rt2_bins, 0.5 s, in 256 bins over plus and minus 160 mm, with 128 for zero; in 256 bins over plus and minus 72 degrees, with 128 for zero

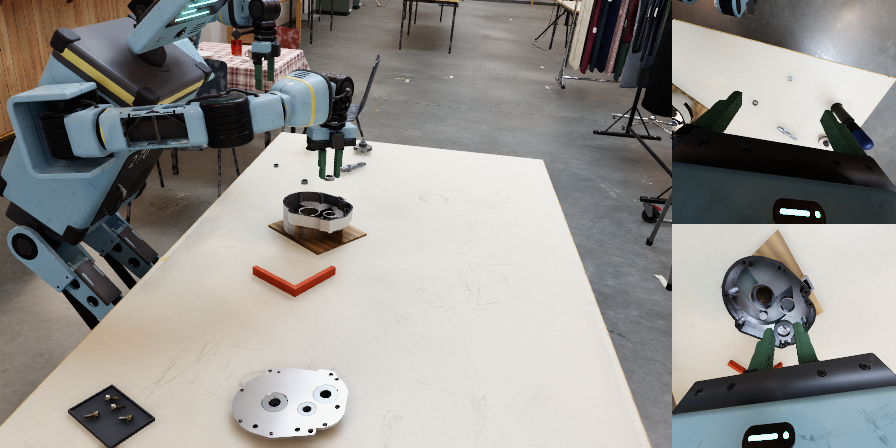R 568 37 924, -1 0 -100, 85 53 -1, 27. L 284 424 1043, 0 0 -100, 0 100 0, 110. Base. Camera 817 -1297 1446, -15 89 -44, 98 19 5

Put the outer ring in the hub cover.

0 132 132 89 128 128 126 255 128 128 128 128 128 128 0 128 128 128
